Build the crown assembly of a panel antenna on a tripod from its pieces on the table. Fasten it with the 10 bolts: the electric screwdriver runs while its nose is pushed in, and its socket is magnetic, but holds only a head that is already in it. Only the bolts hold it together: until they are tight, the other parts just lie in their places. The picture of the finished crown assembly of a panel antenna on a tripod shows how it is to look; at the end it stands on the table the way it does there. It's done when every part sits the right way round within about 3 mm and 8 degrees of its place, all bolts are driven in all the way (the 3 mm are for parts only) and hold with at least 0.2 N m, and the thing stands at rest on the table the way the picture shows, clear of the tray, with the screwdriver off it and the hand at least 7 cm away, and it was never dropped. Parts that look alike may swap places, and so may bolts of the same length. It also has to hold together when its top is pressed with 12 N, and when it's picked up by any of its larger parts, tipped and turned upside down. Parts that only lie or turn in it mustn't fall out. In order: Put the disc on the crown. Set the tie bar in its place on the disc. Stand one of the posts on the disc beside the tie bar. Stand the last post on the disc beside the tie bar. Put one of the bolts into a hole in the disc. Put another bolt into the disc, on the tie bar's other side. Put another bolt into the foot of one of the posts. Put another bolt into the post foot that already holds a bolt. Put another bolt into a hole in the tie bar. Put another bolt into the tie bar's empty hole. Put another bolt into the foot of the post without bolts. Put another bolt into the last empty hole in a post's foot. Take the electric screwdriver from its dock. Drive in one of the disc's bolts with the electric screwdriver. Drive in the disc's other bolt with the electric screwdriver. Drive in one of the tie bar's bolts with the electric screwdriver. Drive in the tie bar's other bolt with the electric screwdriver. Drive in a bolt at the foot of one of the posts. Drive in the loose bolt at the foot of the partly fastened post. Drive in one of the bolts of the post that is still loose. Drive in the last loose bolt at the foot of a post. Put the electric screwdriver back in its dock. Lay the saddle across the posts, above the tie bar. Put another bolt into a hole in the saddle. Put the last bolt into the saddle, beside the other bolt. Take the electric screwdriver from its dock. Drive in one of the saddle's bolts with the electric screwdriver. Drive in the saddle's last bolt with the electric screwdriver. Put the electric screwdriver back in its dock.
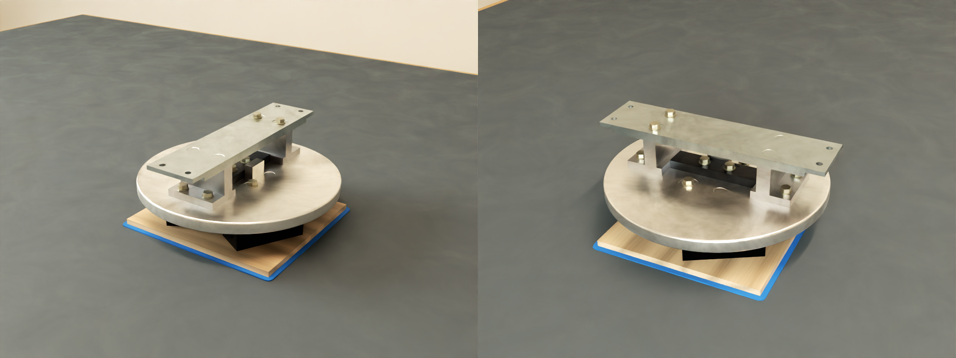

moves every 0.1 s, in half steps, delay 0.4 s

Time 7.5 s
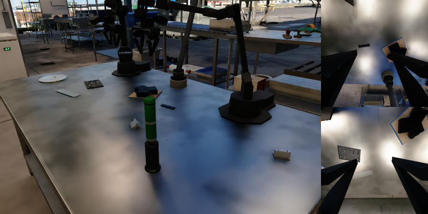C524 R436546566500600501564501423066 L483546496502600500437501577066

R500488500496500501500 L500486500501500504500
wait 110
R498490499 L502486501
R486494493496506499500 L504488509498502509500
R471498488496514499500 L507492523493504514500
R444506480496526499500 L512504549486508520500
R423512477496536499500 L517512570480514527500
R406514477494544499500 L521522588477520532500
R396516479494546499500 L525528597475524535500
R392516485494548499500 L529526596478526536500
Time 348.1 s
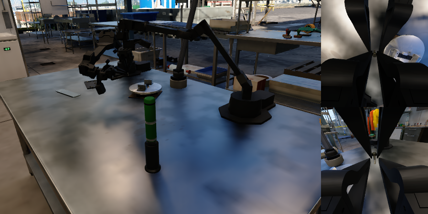C524 R458568511599509487488493401016 L460567511500600497511503599008

R480476513456500529500 L550520599505522513500
R487476513454498530500 L553524592505520513500
R485478516456496529500 L554526580505518511500
R481480517456496529503 L548522565504514509500
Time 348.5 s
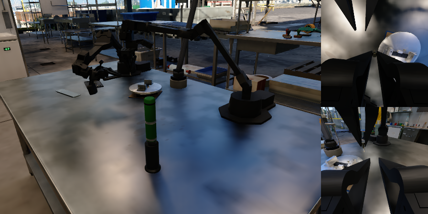C524 R448571512598515485488481403016 L463571519500600496516504599008

R477480518456494531500 L536516547504512509500
R477478518456494531500 L521514530
R477478518456492531496 L510522514503504505500
R480480519458490531500 L503522505501502504500
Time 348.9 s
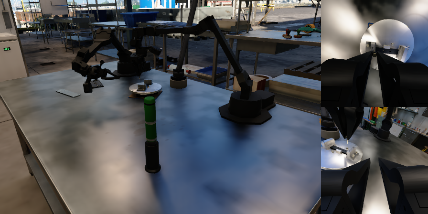C524 R446574514595526482494458409016 L472580534497600497527504596008

R478480520458488532500 L500510502
R478482522458486532500 L500502502
R476482522458486532500
R477482524460484530500
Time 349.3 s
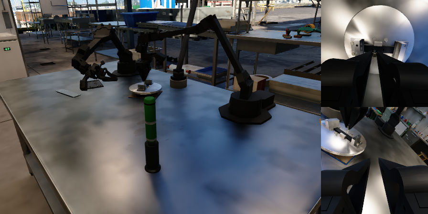C524 R443577517591537480507440421015 L476588539497600497532503595008

R475484526460484530500
R475484526462482532500
R475484526462480532500
R476484528462478532503
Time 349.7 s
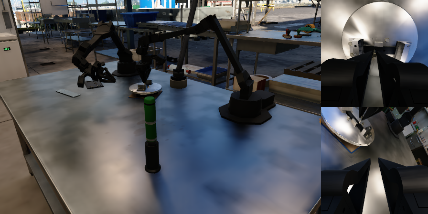C524 R440581521586547479524428435015 L477590539497600497532504595008

R476484528462478532500
R474484529464478531496
R472484529466476531500
R472484529466474531500
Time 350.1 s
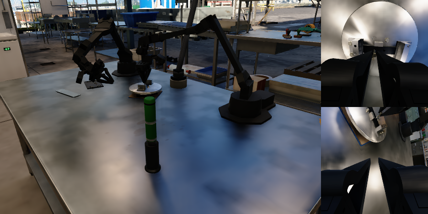C524 R437584526580557480543423453015 L477590539497600497532504595008

R472486531466474529500
R472486531468474528500
R473486533468472530500
R475486533470470530500
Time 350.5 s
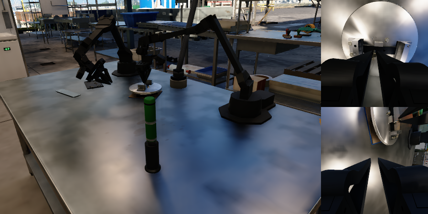C524 R433586531573565480560425474014 L477590539497600497532504595008

R475486533470470530500
R475486533472468527500
R473486533472468527500
R473486535473468527503
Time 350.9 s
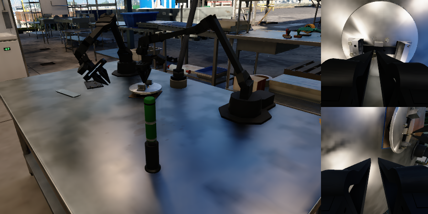C524 R429589537566573481574432497014 L477590539497600497532504595008

R473486535474468529500
R475486535476466528500
R475488535475464526496
R474488537477464526500
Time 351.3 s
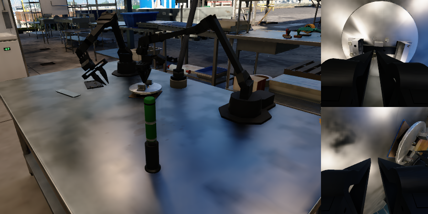C524 R426591543559579483581444520014 L477590539497600497532504595008

R474488537477464526500
R473488535477464526500
R473488535479462525500
R473488535479462525500
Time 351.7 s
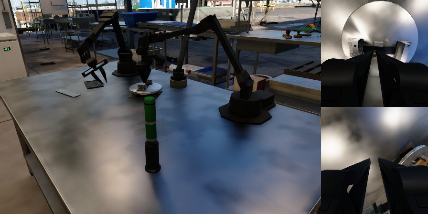C524 R422593549551585486580459543013 L477590539497600497532504595008

R474488537481462525500
R476488537481462523500
R476490537483462523500
R476490537485460522500
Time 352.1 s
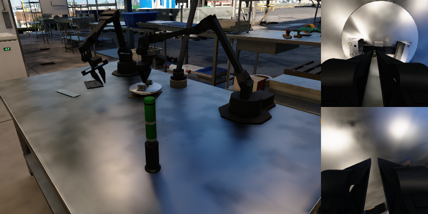C524 R419595556543590488573474563013 L477590539497600497532504595008

R476490537485460522500
R478490536487460522500
R478490536487460522500
R478490536487460522500
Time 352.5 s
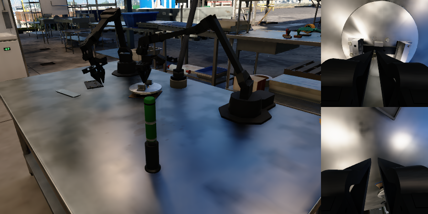C524 R415596562535593490558487580013 L477590539497600497532504595008

R478490536487458522500
R478490536489458521500
R480490536491458521500
R480492536491458521500
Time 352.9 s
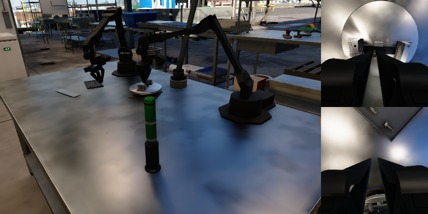C524 R413597569527596492538497593013 L477590539497600497532504595008

R480492536490458519500
R480492536492458518500
R480490536492458518500
R482492535494456518500
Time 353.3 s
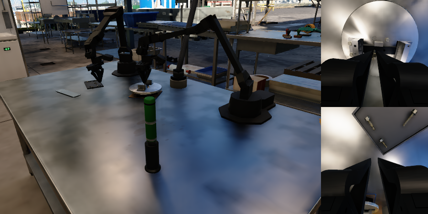C524 R410598575519598494513503599013 L477590539497600497532504595008

R481492533494456518500
R483494533496458517500
R484492528495462515500
R487492522495470514500
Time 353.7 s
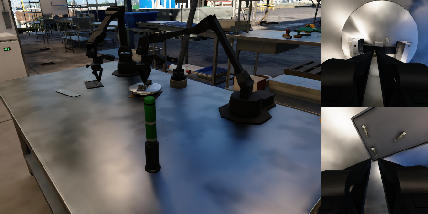C524 R407599582512599496487506599013 L477590539497600497532504595008

R489490513496482509500
hold
hold
hold
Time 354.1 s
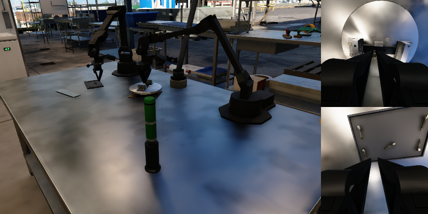C524 R405600587505600497463504593013 L477590539497600497532504595008

hold
hold
hold
hold
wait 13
